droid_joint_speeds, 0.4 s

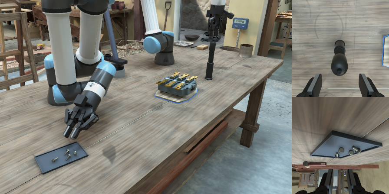R joints -25 34 149 229 129 -149, 432 -612 65, 25 -81 -54, 96 29 0, 22. L joints -7 -13 112 99 90 -7, 463 331 278, 0 0 -100, 0 -100 0, 56. Camera 1072 -979 520, -59 69 -42, 76 65 1

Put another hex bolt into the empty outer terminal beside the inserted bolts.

[-0.01, -0.01, 0.00, -0.03, -0.03, 0.01, 0.74, 0.00, 0.00, 0.00, 0.00, 0.00, 0.00, 0.34]
